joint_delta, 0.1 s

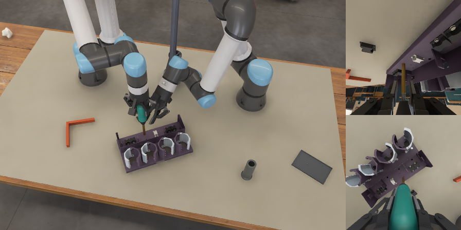R joints 33 0 111 110 89 -143, 377 -55 965, -3 0 -100, -9 -100 0, 36. L joints 52 21 138 203 107 17, 336 -34 860, 65 -35 -68, 47 88 0, 24. Camera 1122 219 2011, -58 -11 -81, -19 98 0

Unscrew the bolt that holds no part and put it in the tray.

R500500500501500500491
